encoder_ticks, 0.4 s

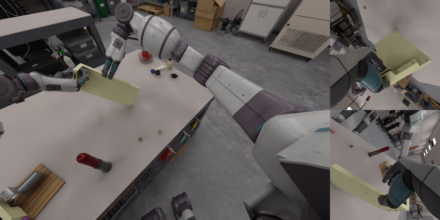R joints 97 23 -54 75 115 -95 -115, 770 25 258, 16 55 -82, -91 40 9, 42, tips 21 27 153, 30 89 154, 6 89 154. L joints 70 53 -36 110 94 -44 -139, 797 165 281, 90 -42 -8, 41 77 48, 6, tips 21 -44 153, 30 -70 154, 5 -71 155. Torso joints 418. Base. Head -24 54. Camera 210 -30 601, 54 -24 -81, -41 -91 0
3154,2313,1437,2896,3352,968,743,42,21,27,153,30,89,154,6,89,154,2839,2656,1637,3303,3122,1548,471,6,21,-44,153,30,-70,154,5,-71,155,418,0,0,2048,1776,2662

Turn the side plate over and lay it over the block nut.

3141,2267,1426,2820,3346,959,686,42,21,26,153,30,89,154,6,90,155,2838,2656,1639,3304,3124,1550,469,0,21,-69,144,29,-54,148,6,-59,149,418,0,0,2048,1777,2662
